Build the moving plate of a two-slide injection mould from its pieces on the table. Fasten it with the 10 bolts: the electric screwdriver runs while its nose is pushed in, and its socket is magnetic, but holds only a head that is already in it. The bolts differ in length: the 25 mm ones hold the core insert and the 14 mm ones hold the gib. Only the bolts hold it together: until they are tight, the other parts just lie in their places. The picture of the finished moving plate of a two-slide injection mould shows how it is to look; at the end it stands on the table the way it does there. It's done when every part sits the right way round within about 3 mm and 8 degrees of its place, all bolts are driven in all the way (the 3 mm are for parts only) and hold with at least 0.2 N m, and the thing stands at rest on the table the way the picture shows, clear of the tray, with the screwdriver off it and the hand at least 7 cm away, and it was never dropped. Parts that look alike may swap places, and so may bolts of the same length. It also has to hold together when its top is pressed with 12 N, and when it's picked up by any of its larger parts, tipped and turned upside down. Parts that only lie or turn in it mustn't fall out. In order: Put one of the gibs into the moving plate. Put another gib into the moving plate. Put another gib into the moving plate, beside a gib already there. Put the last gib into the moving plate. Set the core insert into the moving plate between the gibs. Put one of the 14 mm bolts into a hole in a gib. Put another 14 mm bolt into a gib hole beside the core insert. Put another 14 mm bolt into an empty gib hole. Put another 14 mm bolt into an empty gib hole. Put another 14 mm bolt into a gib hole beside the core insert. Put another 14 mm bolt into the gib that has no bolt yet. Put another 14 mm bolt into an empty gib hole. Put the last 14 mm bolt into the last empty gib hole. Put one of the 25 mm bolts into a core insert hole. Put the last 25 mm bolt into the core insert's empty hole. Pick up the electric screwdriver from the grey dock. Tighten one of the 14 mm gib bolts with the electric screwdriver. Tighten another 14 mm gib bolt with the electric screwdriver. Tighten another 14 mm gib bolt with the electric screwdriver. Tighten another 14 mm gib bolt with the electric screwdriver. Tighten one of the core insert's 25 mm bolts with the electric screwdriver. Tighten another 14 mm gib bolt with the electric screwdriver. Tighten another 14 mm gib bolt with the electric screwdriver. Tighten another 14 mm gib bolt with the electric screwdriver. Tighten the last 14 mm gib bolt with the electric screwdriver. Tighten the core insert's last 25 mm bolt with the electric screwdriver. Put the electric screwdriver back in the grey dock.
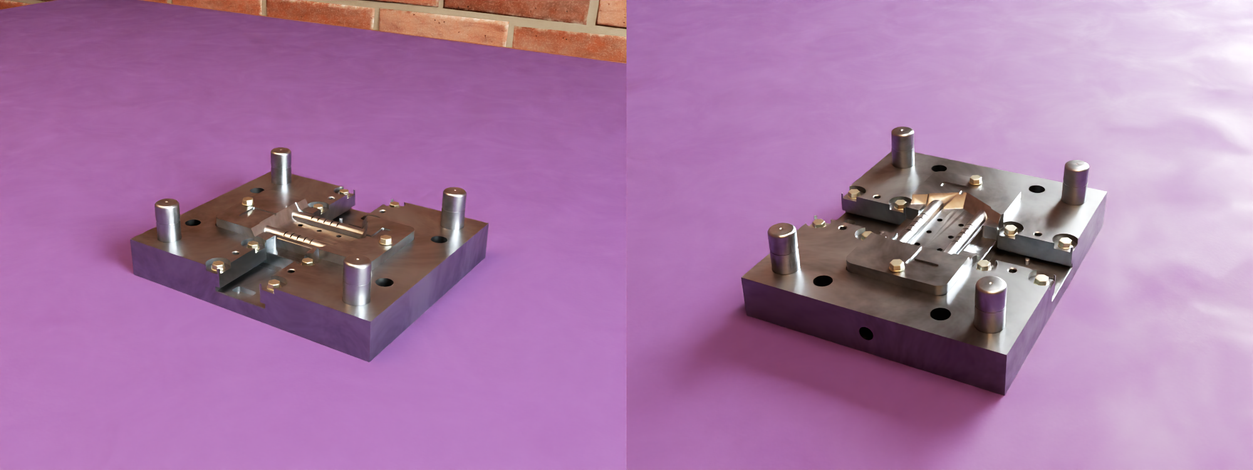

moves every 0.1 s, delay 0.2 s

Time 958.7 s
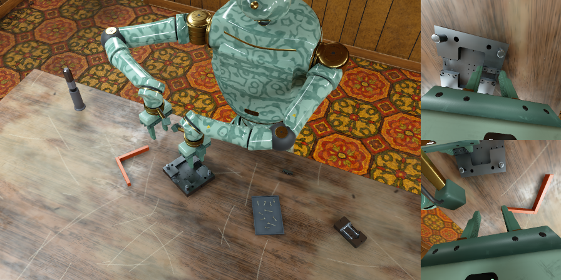C550 R445788497500600500429500429047e407728557 L478810480500600500577500564037e550752462

L500500501
L499499500
hold
L499499500
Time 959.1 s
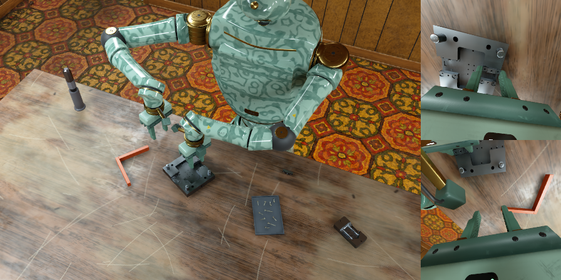C550 R445788497500600500429500429047e407728557 L478811480500600500577500564037e550753462

L500499500499500501500
hold
L501500501
hold
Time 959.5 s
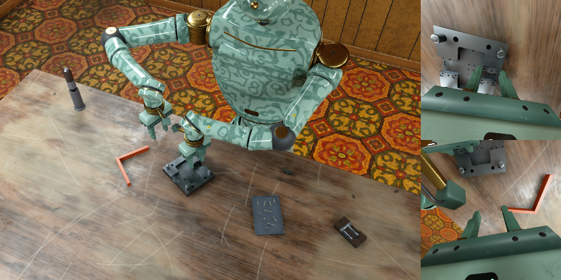C550 R445788497500600500429500429047e407728557 L478811480499600499577501563037e550753462

L500500500
L500501500
L500502500
L500502500
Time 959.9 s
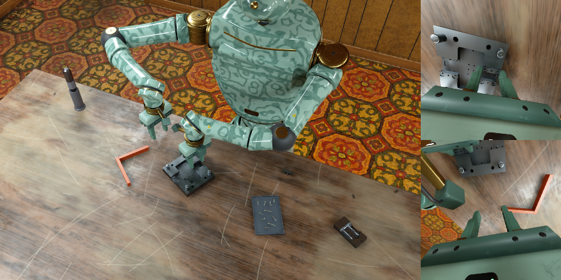C550 R445788497500600500429500429047e407728557 L478811480499600499577501563037e550753462

L501502500
L501502500
hold
hold
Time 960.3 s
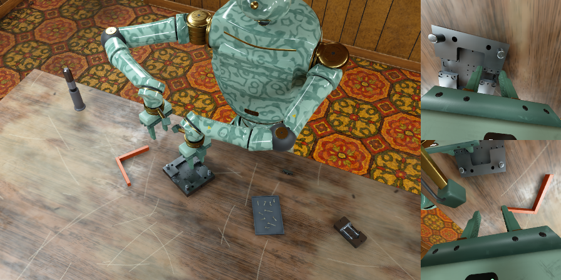C550 R445788497500600500429500429047e407728557 L478812480499600499577501563037e550753463

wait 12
L500500500500500500514
L500500500500500500509
L500500501
hold
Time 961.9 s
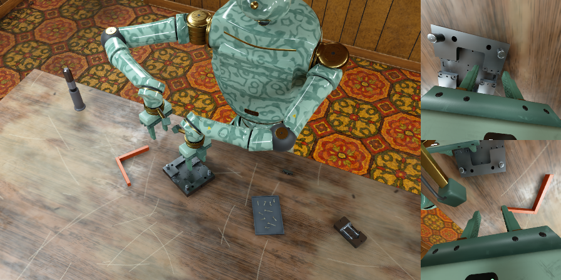C550 R445788497500600500429500429047e407728557 L478812480499600499577501564051e550754463

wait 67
L501498500
L501494500
L500489500
L500483501
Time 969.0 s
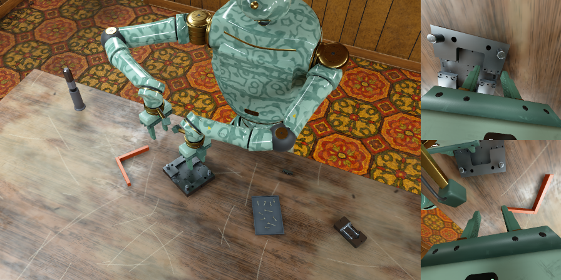C550 R445788497500600500429500429047e407728557 L478812480499600499577501563046e550753462

L500475501
L501468500
L501466500
L500469500
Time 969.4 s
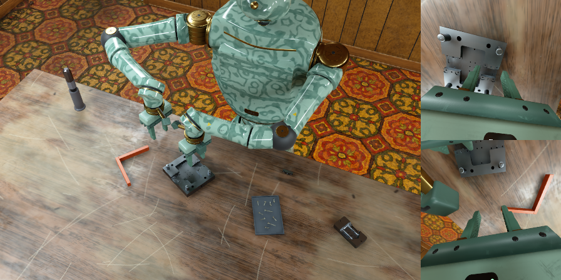C550 R445788497500600500429500429047e407728557 L478805480499600499577501563046e550749461

L500477500
L500485501
hold
hold
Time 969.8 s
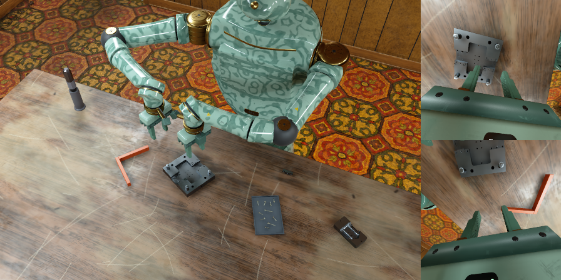C550 R445788497500600500429500429047e407728557 L478793480499600499577501563046e549741459

hold
L500499500
hold
B499499500
B495494500
B487485500
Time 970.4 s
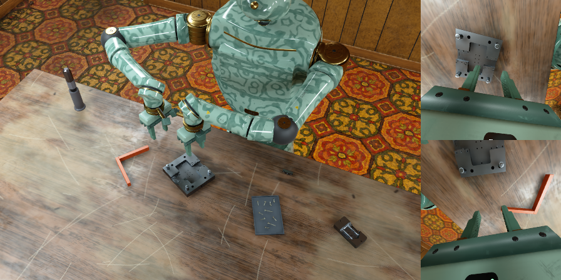C550 R445788497500600500429500429047e407728558 L478791480499600499577501563046e549739459

B480477500
R499499503499500500500 B476473500
B475472500
B477473500
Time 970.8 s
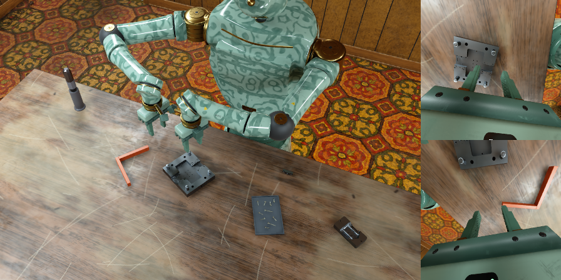C550 R442788503500600500429500429047e404728564 L475791487499600500577501564046e546739465

B482478500
B489487500
hold
hold
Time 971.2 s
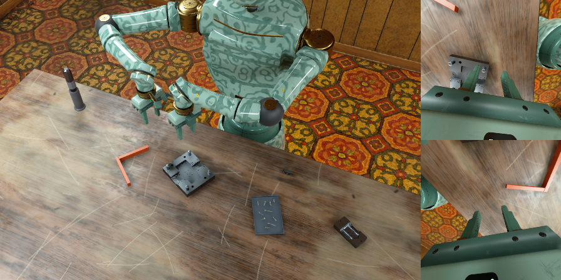C550 R436788517500600499429500429047e398728577 L468791500499600499577501563046e540739478

hold
hold
hold
hold
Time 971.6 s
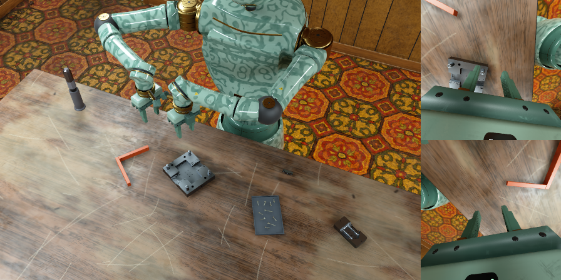C550 R436788518500600500429500429047e398728579 L468791501499600499577501564046e539739480

L501500500
hold
hold
hold
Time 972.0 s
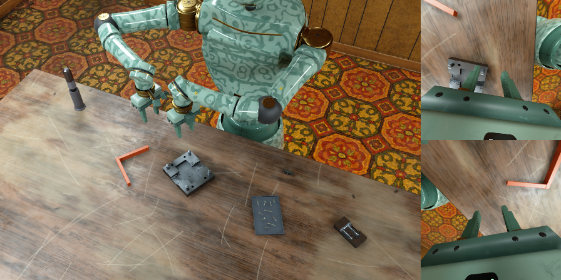C550 R436788518500600500429500429047e398728579 L468791501499600499577501563046e539739480

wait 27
L503500499500500500477
L510500497500499500500
L520500494500497500500
L532501490500495500500
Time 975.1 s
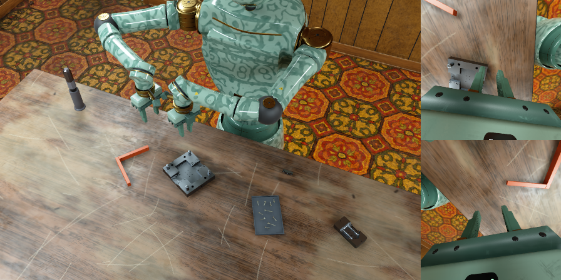C550 R436788518500600500429500429047e398728579 L469791501499600499577501564023e540739479

L541502487500494500500
L546502485500494500500
L548502485501494499500
L548502485501493499500e546502485
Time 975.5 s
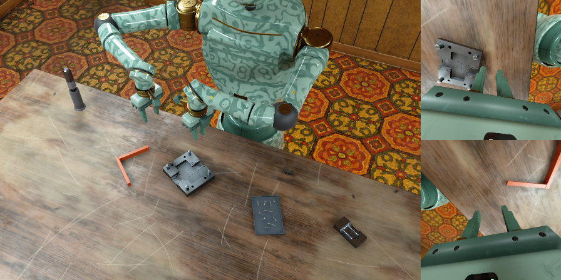C550 R436788518500600500429500429047e398728579 L483792496498600499572502569023e551739472

L548502485500493499500
L548502485500493499500
L548502485501493499500
L547503485501494499500
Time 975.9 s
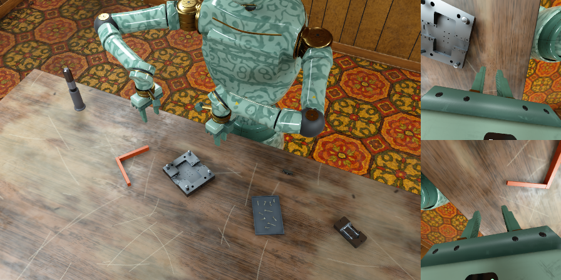C550 R436788518500600500429500429047e398728579 L503793490498600499565502576023e571740466

L548503484500494499500
L547503485500493499500e552502506
L548502485500493499500
L548502484500494499500
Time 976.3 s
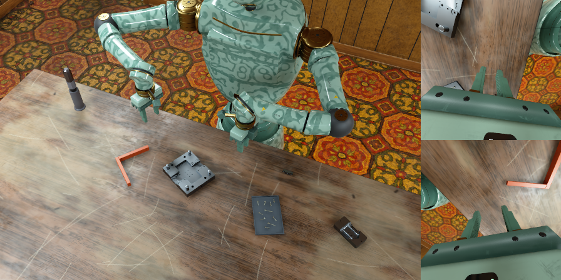C550 R436788518500600500429500429047e398728579 L523794483499600500558501582023e592739465

L548503484500494499500
L548503484500493499500
L546503486501493500500
L544505487500494500500
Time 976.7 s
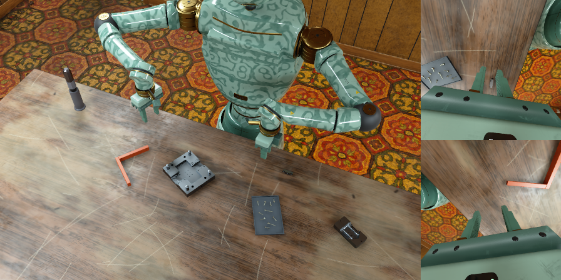C550 R436788518500600500429500429047e398728579 L545795476499600500549501587023e620738473

L537509489500495499500
L526514492500496499500
L514517495
L506515498
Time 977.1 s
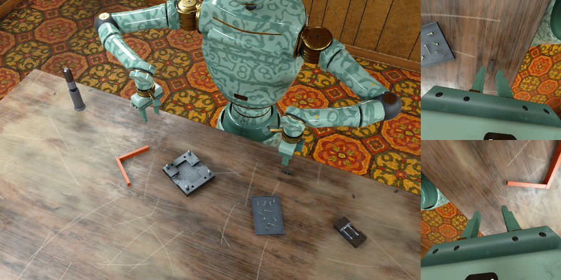C550 R436788518500600500429500429047e398728579 L560799471499600500542500591023e634737482

L502510500
hold
hold
hold
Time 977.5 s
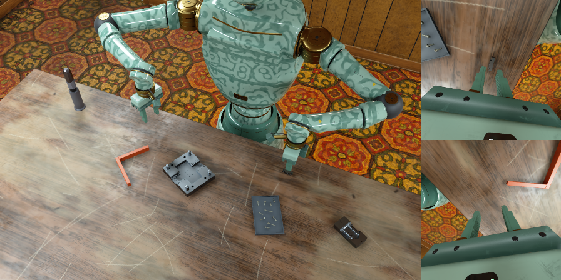C550 R436788518500600500429500429047e398728579 L562804470499600500541500591023e635739483

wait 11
L500500500
L500503500
L500507501
L500512501
L500515501
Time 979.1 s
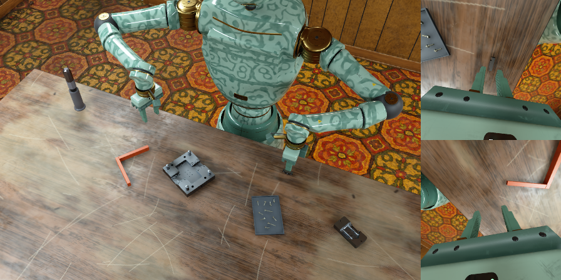C550 R436788518500600500429500429047e398728579 L562804470499600500541500591023e635739483

L500515501
L500514501
L500512500
L500509501
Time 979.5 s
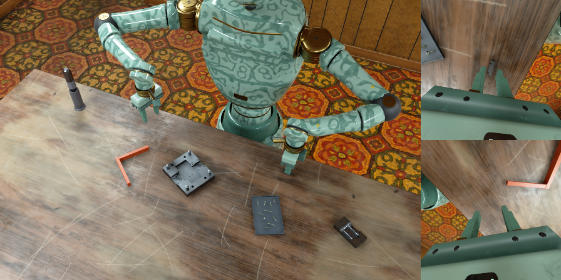C550 R436788518500600500429500429047e398728579 L562810471500600500541500591023e634742483

L500506501
L500504500
hold
hold
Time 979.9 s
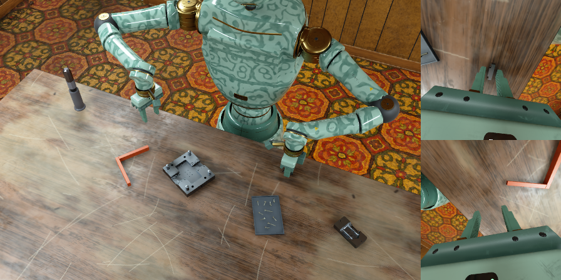C550 R436788518500600500429500429047e398728579 L562814471499600500541500591023e634744483

L501499501500500500476
hold
hold
L500500500
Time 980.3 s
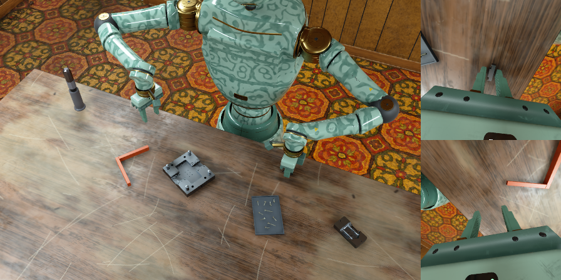C550 R436788518500600500429500429047e398728579 L562815471499600500541500591009e634744483

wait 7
R501499500500500500504
R506497496500499498500 L500497500
R513495492501497495500 L500493500
R524491484502495490500 L500486500
R534487477502494486500 L500479501
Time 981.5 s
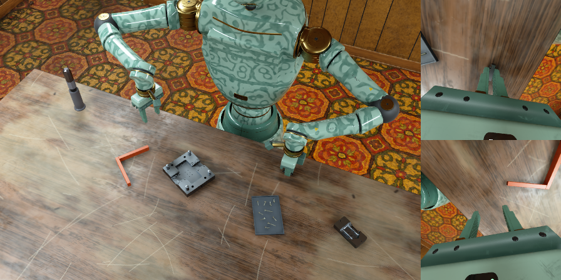C550 R437787517502600500430502429051e398728576 L562814471499600500541500591010e634743483

R541485472502493484500 L496472502501502502500
R543484471502492483500 L491469503502505504500
R544483471502492483500 L478472506505511508500
R545483471501492482500 L466478509507518513500
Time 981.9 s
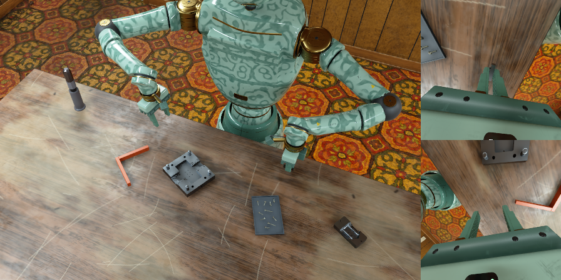C550 R450783508519598504437515424051e401728567 L561806471498600500542501591010e635740483

R545484471500493482500 L456484512508523518500
R543484471500493482500 L452487513507525522500
R542484472499493482500 L450488514506525524500
R542485473499494483500 L449488514504524525500
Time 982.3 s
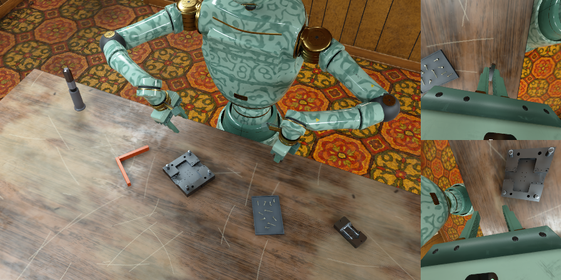C550 R469776496542590510452531418051e408730551 L548796475482598511562502578010e631740480

R536493480499496487500 L449487513502523526500
R528500487499498491500 L450486513501522527500
R518505495499499495500 L449486514499521528500
R510506499 L449486514498520529500
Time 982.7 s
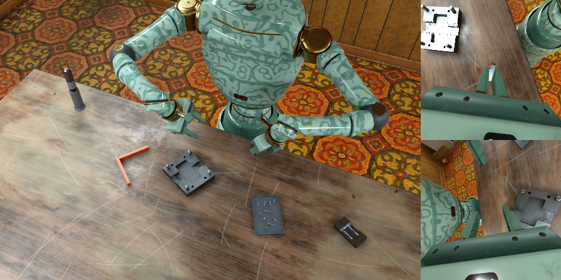C550 R487771485561578515469541414051e419736538 L525790481454584529582528550010e622749477

R505505501 L451487513497518529500
L455487511496515528500
R500500501 L465490508496511523500
L476493506497507516500
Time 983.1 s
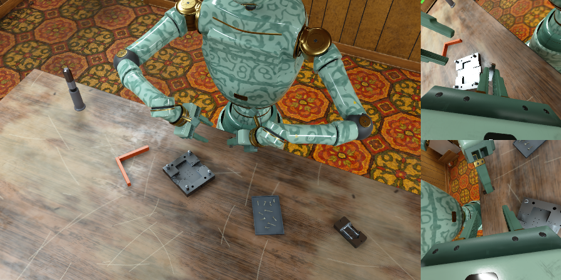C550 R491773484563576515471541414051e420738537 L508784486437565542577557527010e613758476

L488496504498503509500
hold
hold
hold
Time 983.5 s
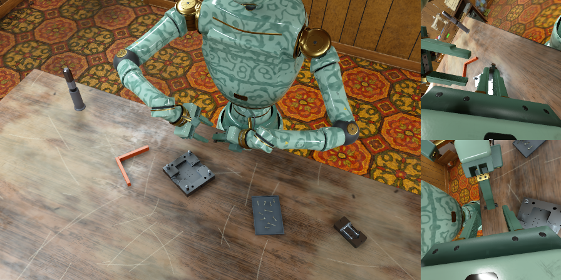C550 R491774484563576515471541414051e420738537 L497781488427551547563576516010e606766478

hold
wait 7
R502501501
R504504502
R508509503
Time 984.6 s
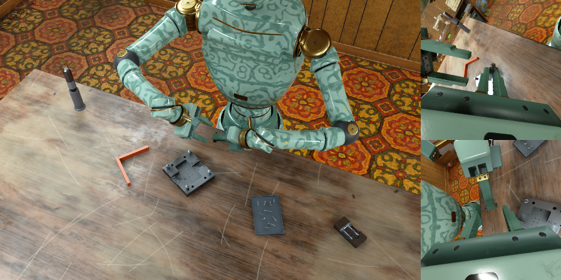C550 R492774484563576515471541414051e420738537 L497781489427551547563576516010e607766479

R511512504500499500500
R512513504
R511511503
R508510503
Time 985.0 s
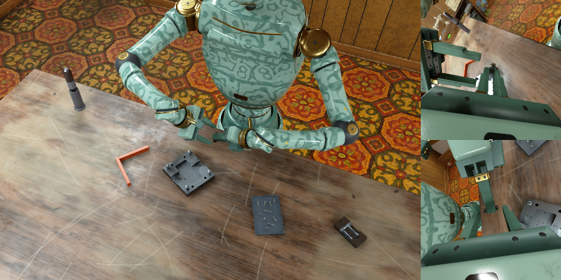C550 R495778485563576515472541413051e421740537 L497781489427551547563576516010e607766479

R506508503
R505505502
R504502501
R502501501
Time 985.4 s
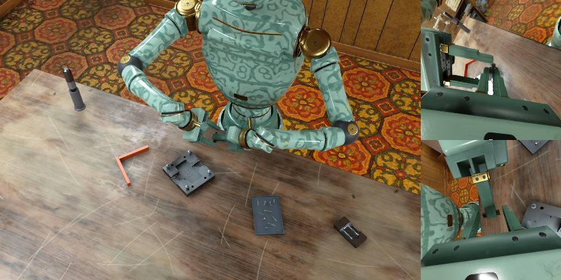C550 R498782486563576515472541413051e422743536 L497781489427551547563576516010e607766478

hold
hold
R500500500500500500460
R500500500500500500460
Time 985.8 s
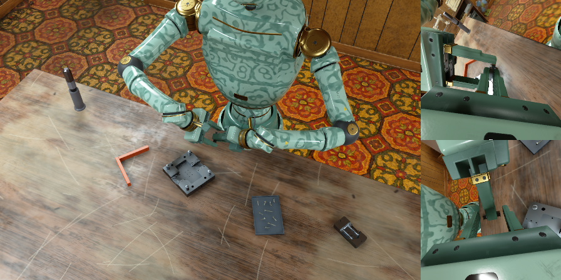C550 R499782486563576515472541413051e422744536 L497781489427551547563576516010e607766479

R500499501500500500460
R500499501500500500490
R500499501500500500490
R500500500500500500490
L500500500
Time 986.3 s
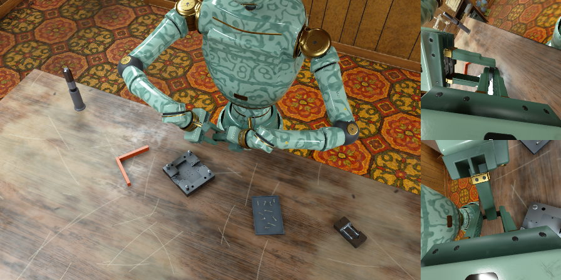C550 R499783486563576516472541413038e422744536 L497781488427551547563576516010e606766478

hold
R500499501
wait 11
L500499500500500500514
hold
hold
hold
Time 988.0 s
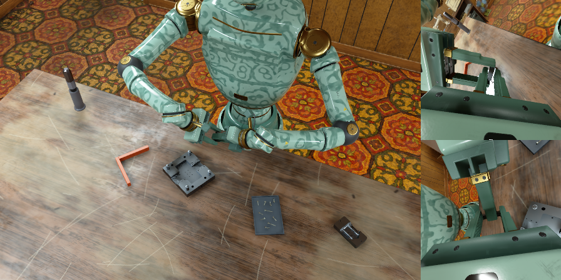C550 R499782486563576516472541413038e422744536 L497781488427550547563576516024e606766478

L501499501
L504497499
R500500500 L508495496
R498501499500500502500 L515491491
R493503496500502504500 L521488486501499498536
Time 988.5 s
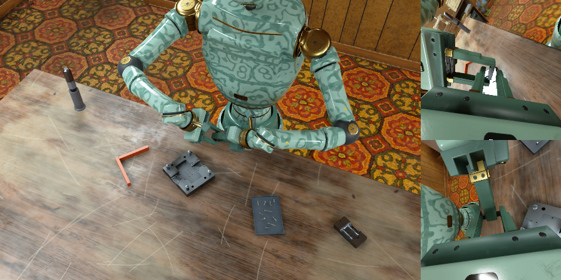C550 R499782486563576516472541413038e422744536 L498780488427550547563576516024e607766478

R483508490501505510500 L528490481504496493500
R472514485502508517500 L533495477507492488500
R463517480501511522500 L538500473509488483500
R458519476500514525500 L541504470511485479500
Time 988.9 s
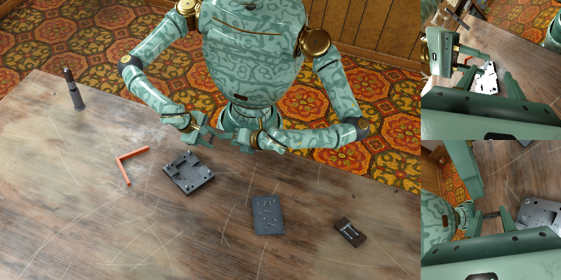C550 R494785483556582514464539415038e423742536 L508776481429554546567571521060e614761478

R455520474500515526500 L543506469511483477500
R454520474499516525500 L544507468511482477500
R458520477497515523500 L544507468510480478500
R464521480496513521500 L544507468509479478500
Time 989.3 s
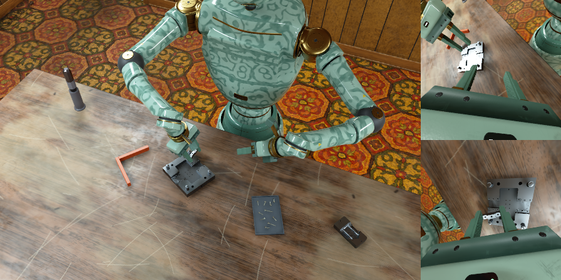C550 R476793473526596507437522426038e425735532 L525778468437567540576544547060e623751478

R475524486497509515500 L544507468508478478500e512479501
R486525492498505509500 L544506468508478479500
R493521497 L544506469507477480500
R498514499 L543506469505476480500
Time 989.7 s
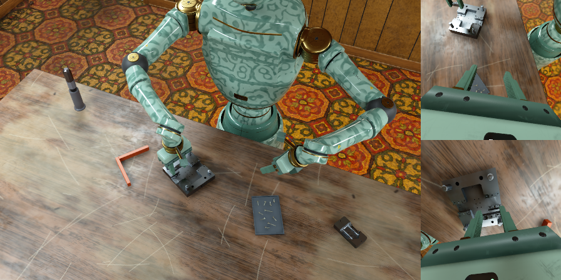C550 R462803466502600500422502437038e429734529 L543782454449580532566513574060e630742479

R500507501 L544506469504475481500
R501502501 L544507469503475482500
L544506468502474482500
L544506469501474483500
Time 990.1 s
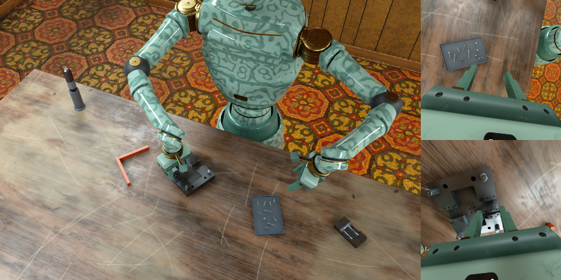C550 R461808465500600499422500438038e430738528 L563785439464590522532490594060e633736481

L544505469500473484500
L544505468499473484500
L544505468498472485500
L544505468497472486500
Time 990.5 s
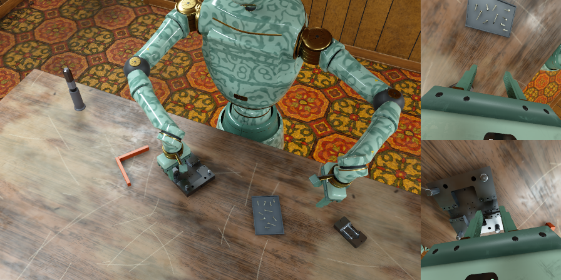C550 R461808465500600500422500438038e430738528 L580787426477596513496485599060e634734481

L543505469496473487500
L540504471495475488500e493496495
L531503478495480491500
L520502485496487494500
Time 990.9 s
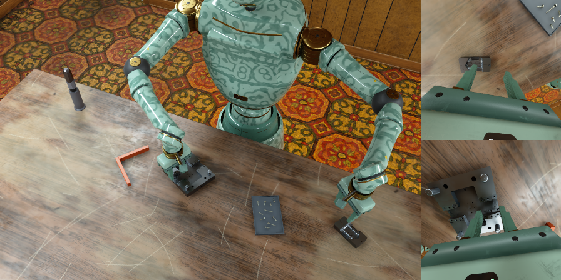C550 R461808465500600500422500438038e430738528 L601790411494600503451494587060e631733479

L509501493498494496500
L503500497
hold
hold
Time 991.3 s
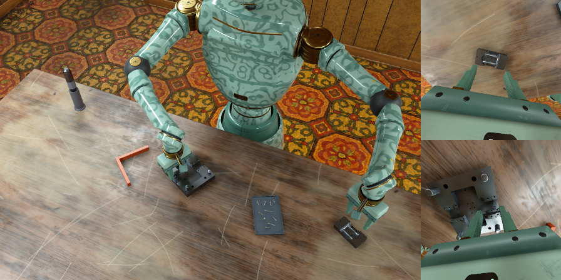C550 R461808465500600500422500438038e430738528 L607791407500600500441500580060e630732478

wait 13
R501500500
R501503500
R501504500
R500504500
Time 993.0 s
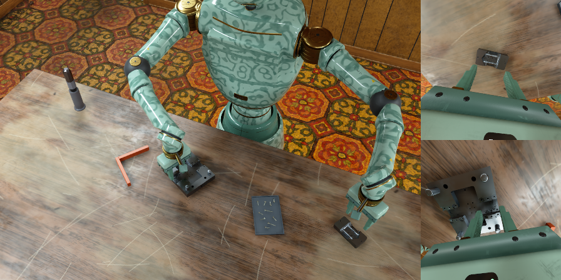C550 R462808465500600500422500438038e431738528 L607791407500600499441500581060e630732478

R499503501
R499502502
R499501502
R499501501
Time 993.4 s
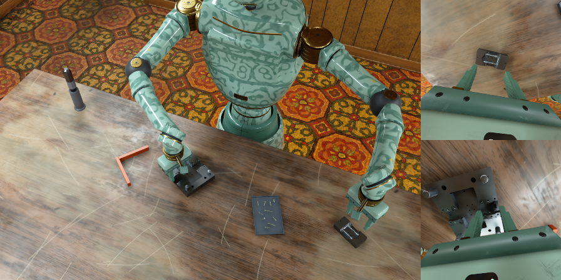C550 R462810465500600500422500438038e431739528 L607791407500600499441500581060e630732478

hold
R499500500
hold
R500500501
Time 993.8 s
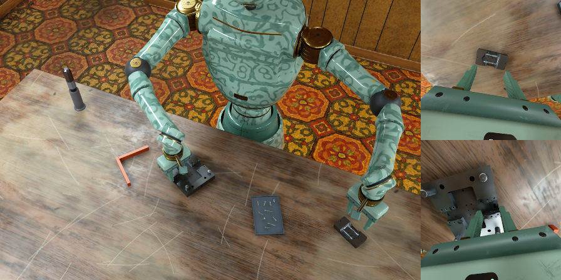C550 R461811465500600500422500438038e431739528 L607791407500600499441500581060e630732478

R501500502
R502500502
hold
R500500501
R500501500
